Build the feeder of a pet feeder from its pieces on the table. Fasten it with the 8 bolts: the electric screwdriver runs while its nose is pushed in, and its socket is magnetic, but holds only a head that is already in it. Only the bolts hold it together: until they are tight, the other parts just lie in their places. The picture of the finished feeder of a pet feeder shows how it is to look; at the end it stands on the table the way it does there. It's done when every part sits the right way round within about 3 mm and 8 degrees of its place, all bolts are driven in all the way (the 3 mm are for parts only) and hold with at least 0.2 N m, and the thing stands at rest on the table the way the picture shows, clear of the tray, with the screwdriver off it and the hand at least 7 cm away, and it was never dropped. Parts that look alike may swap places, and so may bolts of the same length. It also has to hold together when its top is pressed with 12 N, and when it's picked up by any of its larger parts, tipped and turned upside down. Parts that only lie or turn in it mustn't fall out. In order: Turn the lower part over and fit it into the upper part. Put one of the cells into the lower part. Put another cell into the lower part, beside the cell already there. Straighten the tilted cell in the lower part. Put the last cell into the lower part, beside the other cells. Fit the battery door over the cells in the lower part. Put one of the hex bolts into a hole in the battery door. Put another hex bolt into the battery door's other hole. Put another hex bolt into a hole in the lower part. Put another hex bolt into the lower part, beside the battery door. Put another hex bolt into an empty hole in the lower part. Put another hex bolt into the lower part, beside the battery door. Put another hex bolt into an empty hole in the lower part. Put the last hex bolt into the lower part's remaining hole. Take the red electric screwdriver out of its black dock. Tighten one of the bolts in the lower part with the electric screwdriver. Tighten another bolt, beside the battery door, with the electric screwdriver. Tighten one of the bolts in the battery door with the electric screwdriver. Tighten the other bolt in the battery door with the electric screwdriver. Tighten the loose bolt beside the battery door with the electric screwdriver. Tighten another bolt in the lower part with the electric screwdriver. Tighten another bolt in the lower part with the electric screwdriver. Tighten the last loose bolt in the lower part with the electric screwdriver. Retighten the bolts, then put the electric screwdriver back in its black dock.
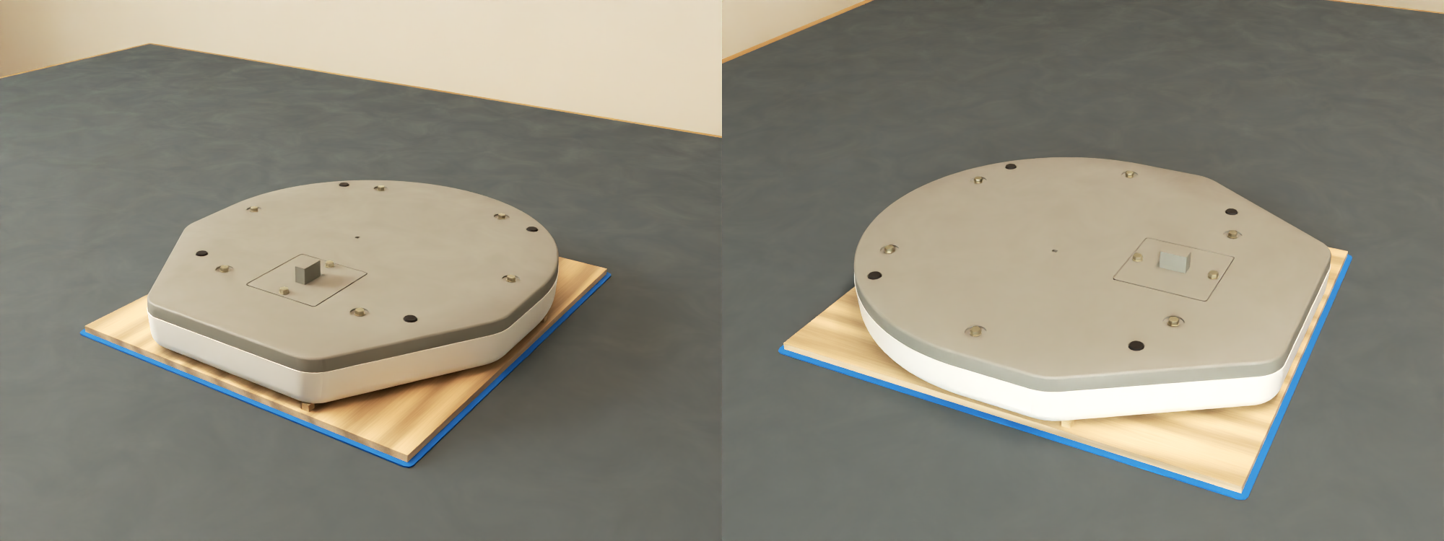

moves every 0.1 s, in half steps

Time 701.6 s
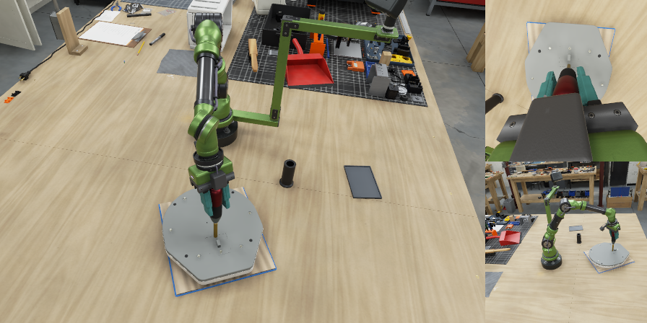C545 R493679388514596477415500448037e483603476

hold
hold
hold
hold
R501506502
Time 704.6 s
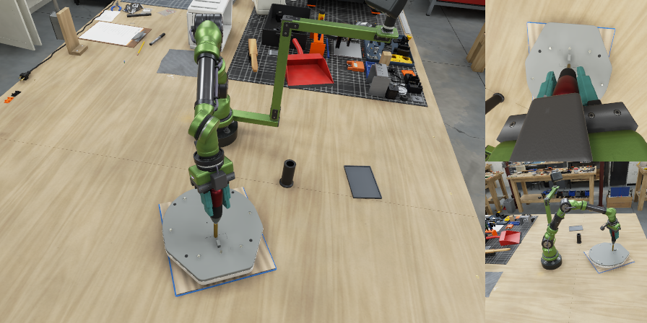C545 R493679388513597478415500448037e484603476

hold
R505504503
hold
R503506503
R501506504
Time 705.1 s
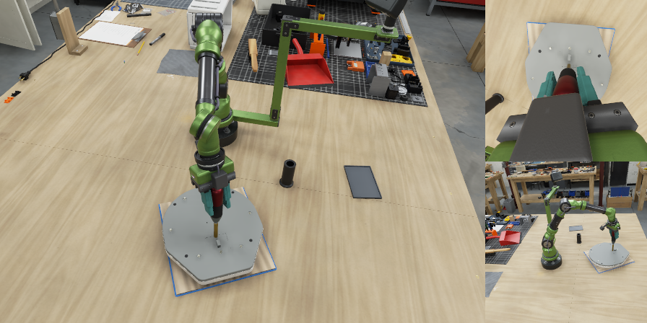C545 R493679388513596477415499448037e484603476

R499506506
hold
R498506504
hold
R497506503
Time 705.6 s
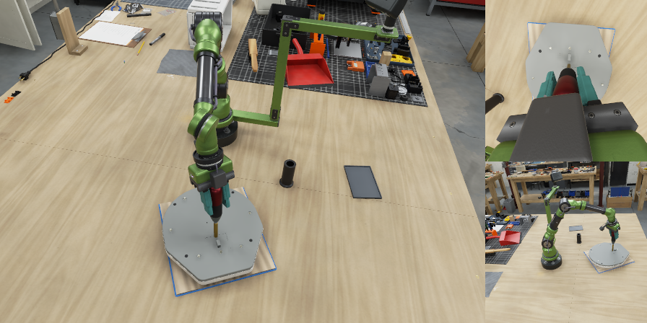C545 R493679388514596476415500448037e483602477

R498506501
hold
R500508500
R500510500e508504494
R501512502
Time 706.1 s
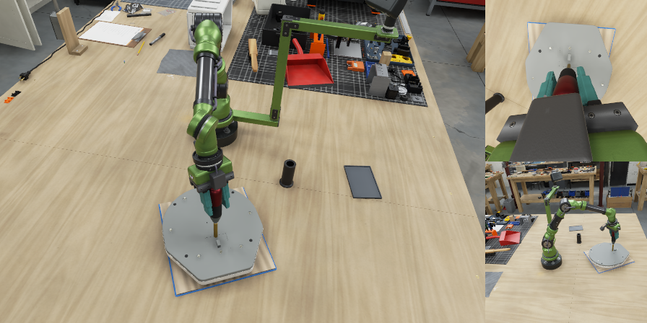C545 R492679388514596477415500448037e484603476

hold
R504510502
hold
hold
hold
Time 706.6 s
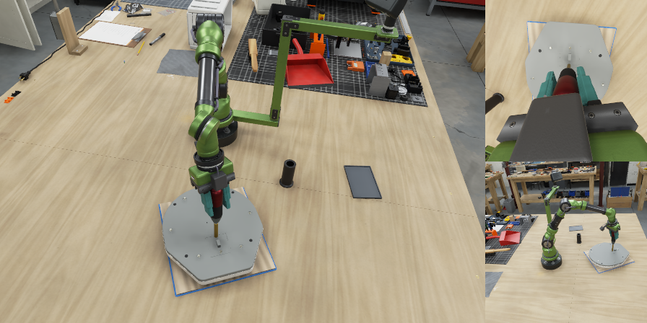C545 R493680388514597478415500448037e484603476

hold
hold
hold
R500508500
hold
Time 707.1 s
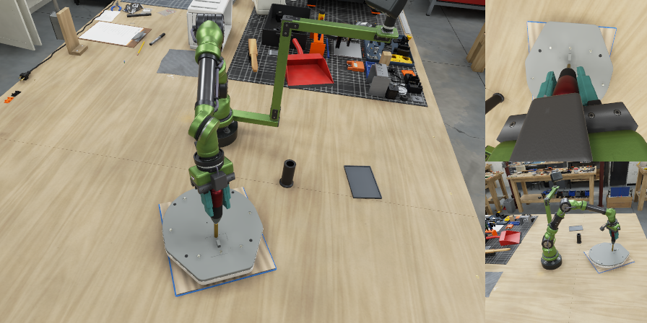C545 R493680388514597478415500448037e484603476

R500508500
R500508500
R500510500
hold
hold
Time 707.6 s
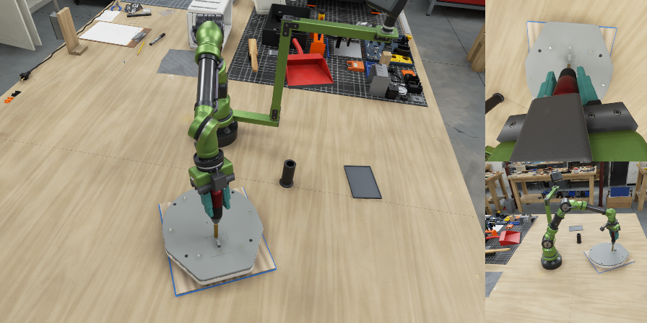C545 R493680388514597478415500448037e484603476

hold
R500510500
hold
hold
hold
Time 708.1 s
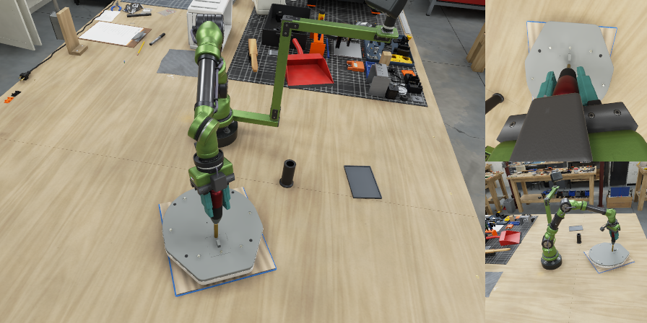C545 R493681388514597478415500448037e484603476

hold
hold
hold
hold
hold
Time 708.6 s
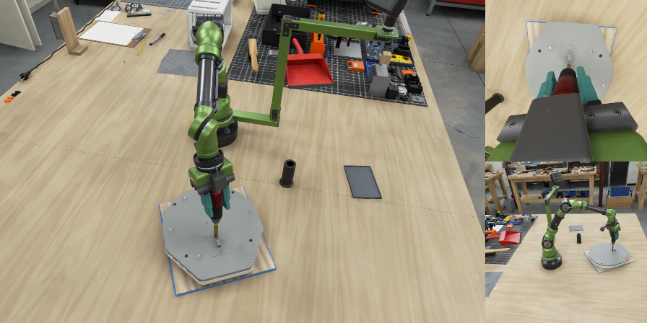C545 R493681388514597478415500448037e484603476

hold
hold
R500510500
hold
hold
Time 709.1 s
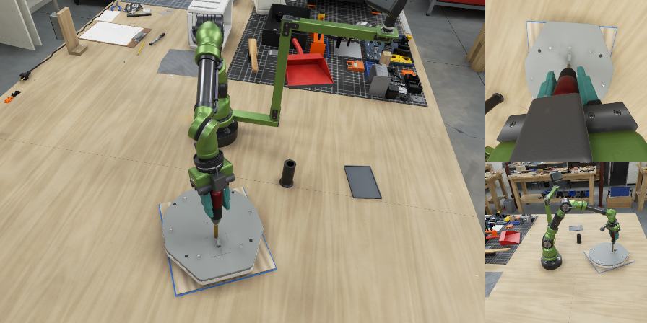C545 R493681388514597478415501448037e484603475

hold
hold
hold
hold
hold
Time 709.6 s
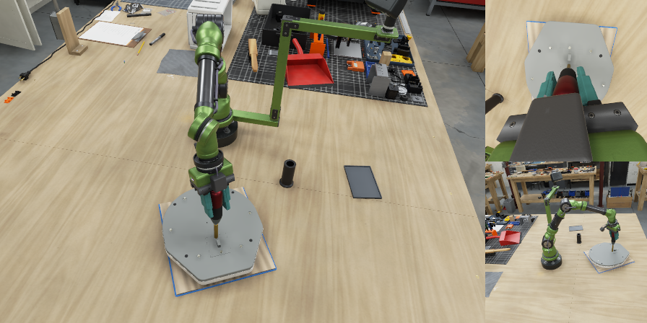C545 R493681388514597478415500448037e484603475

R500510500
hold
R501508502
hold
hold
